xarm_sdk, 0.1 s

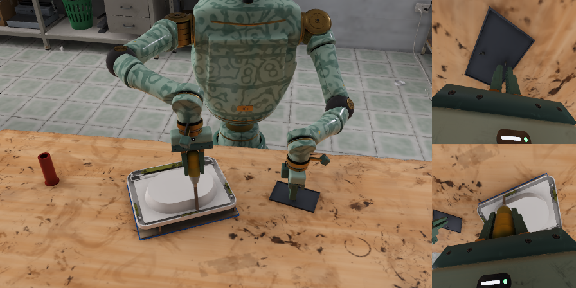R 595 -196 197, 16 4 -99, 9 -100 -2, 33. L 540 114 33, 0 0 -100, 99 -15 0, 9. Base. Camera 1461 -178 937, -80 4 -60, 5 100 0
right.set_servo_cartesian([595.1, -195.7, 196.6, -178.6, -9.1, 4.9])
right.set_gripper_position(255)
left.set_servo_cartesian([540.3, 114.0, 33.1, -179.8, 0.2, 81.2])
left.set_gripper_position(68)
base.move(0.0, 0.0, 0.0)

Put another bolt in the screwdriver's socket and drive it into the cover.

right.set_servo_cartesian([596.0, -195.3, 197.0, -178.5, -8.3, 4.9])
right.set_gripper_position(0)
left.set_servo_cartesian([540.2, 114.0, 33.2, -179.8, 0.2, 81.2])
left.set_gripper_position(73)
